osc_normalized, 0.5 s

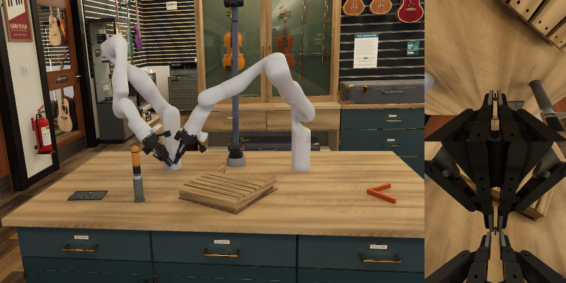R 340 -275 122, 0 61 -79, 100 0 0, 14. L 341 -234 133, -1 -49 -87, 100 0 -1, 6. Camera 2002 176 633, -96 -14 -24, -14 99 -4

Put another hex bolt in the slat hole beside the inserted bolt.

[0.032, -0.194, 0.131, -0.057, -0.034, 0.040, 0.77, 0.009, 0.038, 0.056, 0.002, 0.008, 0.013, 0.86]
